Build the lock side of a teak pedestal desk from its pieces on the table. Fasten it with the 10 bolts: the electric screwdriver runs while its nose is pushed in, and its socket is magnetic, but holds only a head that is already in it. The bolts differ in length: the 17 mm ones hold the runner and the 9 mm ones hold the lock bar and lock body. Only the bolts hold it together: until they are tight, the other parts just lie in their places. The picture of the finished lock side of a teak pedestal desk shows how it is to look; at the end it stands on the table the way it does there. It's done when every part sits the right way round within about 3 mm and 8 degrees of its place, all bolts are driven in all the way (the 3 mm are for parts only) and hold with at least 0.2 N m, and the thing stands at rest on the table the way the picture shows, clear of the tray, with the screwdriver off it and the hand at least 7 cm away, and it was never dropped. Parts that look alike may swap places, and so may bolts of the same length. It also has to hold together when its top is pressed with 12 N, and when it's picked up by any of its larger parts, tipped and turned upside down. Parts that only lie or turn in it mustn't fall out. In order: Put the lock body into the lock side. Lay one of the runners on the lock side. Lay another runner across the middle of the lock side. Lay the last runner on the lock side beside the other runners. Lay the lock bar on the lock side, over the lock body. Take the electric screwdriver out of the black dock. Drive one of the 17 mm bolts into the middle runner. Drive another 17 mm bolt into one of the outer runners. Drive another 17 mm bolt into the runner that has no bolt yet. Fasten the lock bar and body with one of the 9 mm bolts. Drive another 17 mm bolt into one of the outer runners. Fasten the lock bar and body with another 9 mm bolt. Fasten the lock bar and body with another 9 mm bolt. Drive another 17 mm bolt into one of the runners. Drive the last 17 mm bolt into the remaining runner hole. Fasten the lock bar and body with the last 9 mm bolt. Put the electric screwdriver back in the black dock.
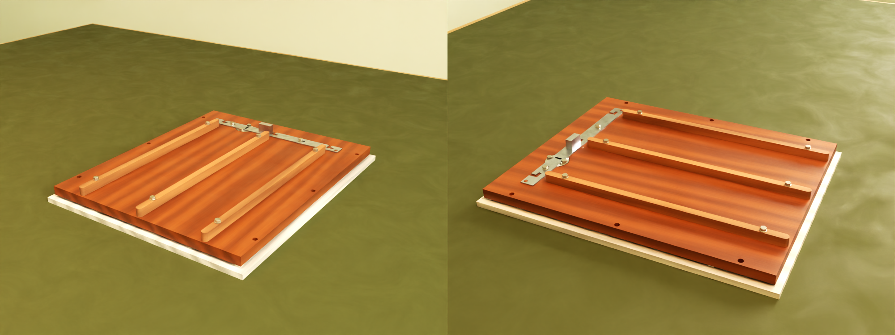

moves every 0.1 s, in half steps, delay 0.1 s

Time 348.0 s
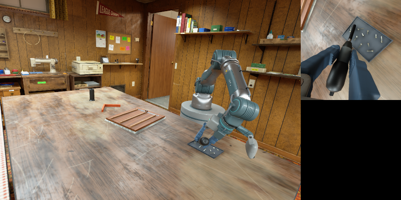C517 R568603423470585543582546467031e597508481

hold
hold
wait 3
R502496501498498499500
R502496501498496496500
R502496501497496493500
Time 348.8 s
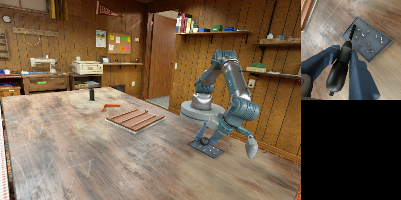C517 R568603423470585543583545468031e597507482

R501498503497496493500
hold
R502498501498498499500
hold
hold
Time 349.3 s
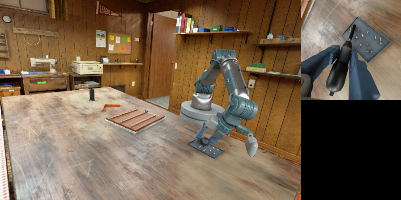C517 R569603423472586542585542470031e597507482

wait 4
R501496503497500498500
R501496503494496491500
R499494504493494486500
R501496506493490481500
R502496504495490482500
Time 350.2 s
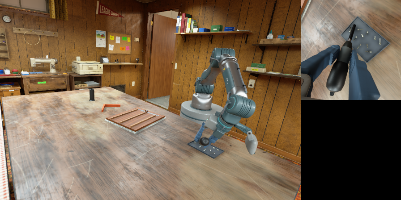C517 R569603423477589539589535471031e595504484

hold
hold
hold
hold
hold
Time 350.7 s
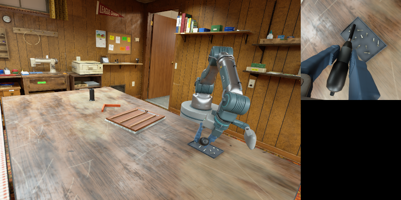C517 R569603423481591538592529474031e594503484

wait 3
R502496501496496492500
R503496499494492487500
R502496501493490481500
R503496502493490481500
R503496502494492487500
hold
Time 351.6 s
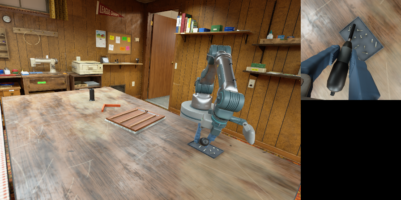C517 R570602423491594534597516481031e591501486

hold
hold
hold
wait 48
R499494502
R499480502496500502500
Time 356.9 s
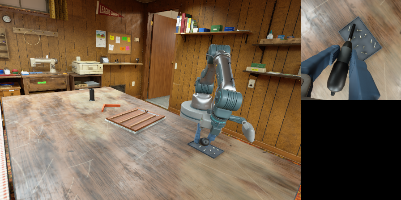C517 R570602423492594534597515481031e591501486

R502460501493502503500
R516442494486502507500
R534438485478500512500
R552442472470500516500
R563450463466502518500
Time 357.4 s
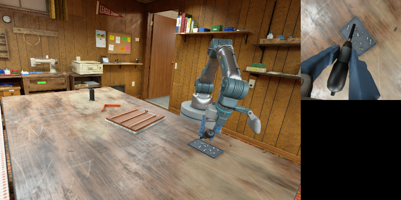C517 R575591419484597519596520478031e597491494

R564462461466504515500
R559474465467502509500
R551486471472502505500
R543496476479502503500
R531510482489502502500
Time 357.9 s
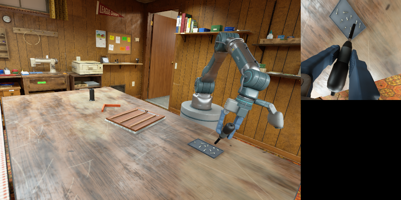C517 R590586411476597495593522470031e606484501

R517516489494500501500
R507518497497500501500
R502512501497500501500
R501506503
hold
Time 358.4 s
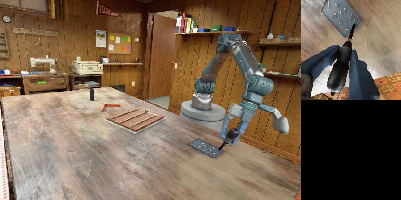C517 R592591409475597492593522469031e608485499

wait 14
R499494504
R498494506
R499494509
R498496511
R498498511
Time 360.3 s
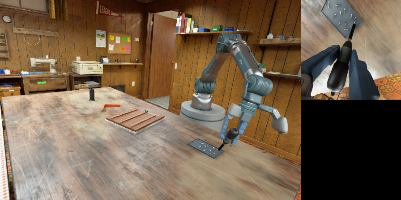C517 R592591409475597492593521469031e607484500

hold
R499500504
R499500504
R498500506
R498498506
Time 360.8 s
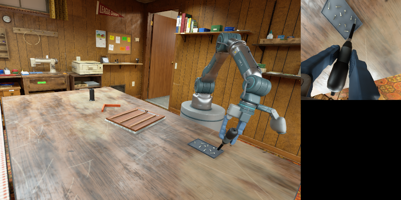C517 R591592411475597493593522469031e607484500

R499498504
R502498504
R503498502
R501498503
R499498504
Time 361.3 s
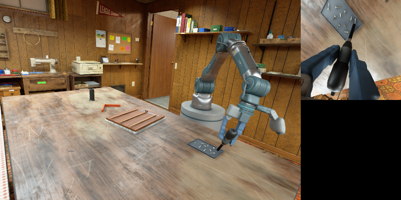C517 R591592411475597493593522469031e607484500

R498498506
R499498504
R499498504
R502498504
R502498504
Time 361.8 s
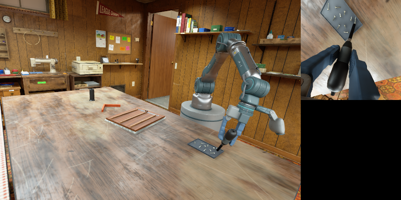C517 R591593411475597493593522469031e607484500

R501496503
R499494502
hold
hold
hold
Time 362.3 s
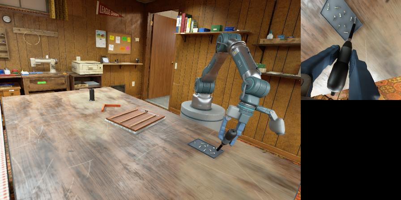C517 R591593411475597493593521469031e607484500

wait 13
R498492503500502500500
R497488505500506500500
R494486506500508500500
R492486504500508500500
R493488503500508500500
R498492503
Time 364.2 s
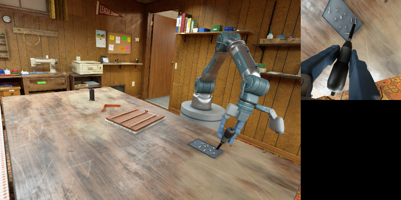C517 R590591412475597494591521463031e607484500

R499498504
R501500506
R501500506
R502498504
R502498504
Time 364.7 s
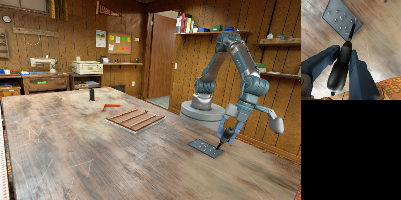C517 R590592412475597495590521463031e607484500

R501498503
R499500504
hold
R499498504
R501498503
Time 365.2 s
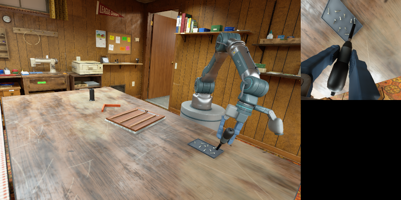C517 R590593413475597495590521463031e607484500

R499498504
R499498504
hold
R502498504
hold
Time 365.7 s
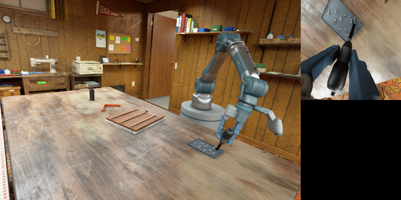C517 R590593413475597495590521463031e607484500

R501496503
R499494502
hold
hold
hold
hold
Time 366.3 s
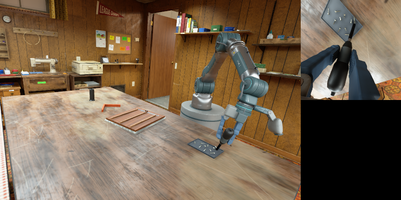C517 R590593413475597495590521463031e607484500

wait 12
R502496504
hold
R501498503
R496498502500504500500
R492498502500510500500
R486498503497518501500
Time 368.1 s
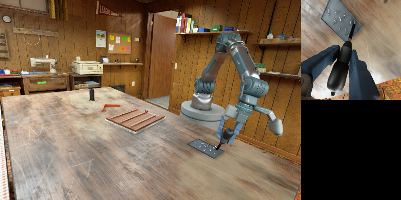C517 R589593413475597496589522460031e606485499

R483496503497522501500
R478498504497528501500
R477498506499532502500
R476496508497532501500
R474496509497532501500
